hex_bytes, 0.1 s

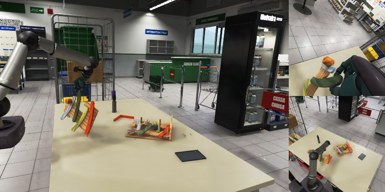R -419 284 1293, -1 100 0, -83 0 56, 10, tips 16 30 124, 18 65 125, 7 45 63, -10 43 56, -22 42 51. Base. Camera 573, 1 22 98, 100 -3 0

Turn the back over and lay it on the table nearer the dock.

8007FC7F9800800800FFF800800800800800800800800800800800800800800800800800800
